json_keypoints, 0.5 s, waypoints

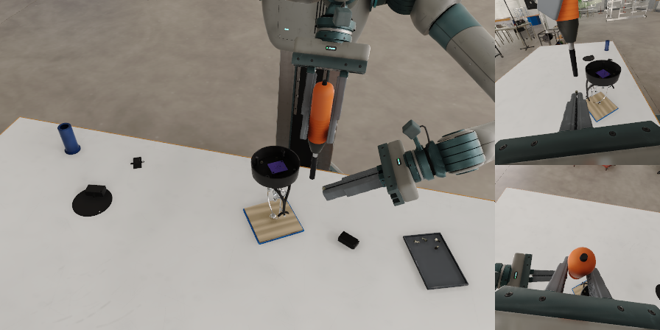R 650 90 1129, 57 0 -82, 0 -100 0, 36. L 633 130 969, 15 -86 -49, -98 -19 2, 2. Base. Camera 1274 125 1626, -71 -19 -68, -26 97 -1
{"right": {"points": [582.4, 89.3, 1228.1, 650.2, 117.9, 1129.3, 650.3, 61.4, 1129.1]}, "left": {"points": [614.3, 233.0, 1027.4, 621.9, 128.0, 968.7, 643.1, 132.0, 968.3]}, "base": [0.0, 0.0, 0.000]}

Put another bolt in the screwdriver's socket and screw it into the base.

{"right": {"points": [580.7, 90.2, 1229.2, 649.0, 113.3, 1130.5, 649.1, 66.8, 1130.6]}, "left": {"points": [617.5, 207.0, 1038.4, 626.6, 101.5, 981.3, 646.3, 105.1, 981.2]}, "base": [1.0, -0.3, 0.000]}
